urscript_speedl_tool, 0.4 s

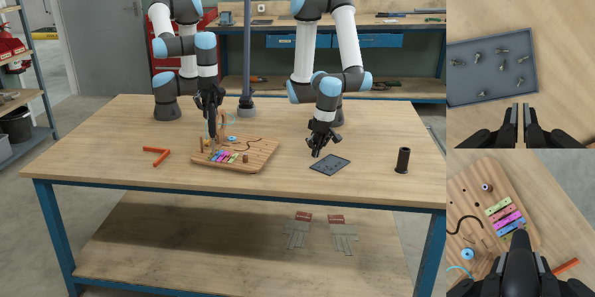R -78 565 1417, 0 100 -2, -81 -1 -58, 30. L 329 731 1367, -12 99 6, -83 -7 -55, 6. Camera 796, -2 46 89, 100 5 0

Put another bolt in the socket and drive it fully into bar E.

speedl(in_tool([0.000, 0.000, 0.000, 0.00, 0.00, 0.00]), a=5) # right
rq_move(194) # right
speedl(in_tool([0.024, -0.005, 0.026, 0.19, 0.19, 0.82]), a=5) # left
rq_move(231) # left
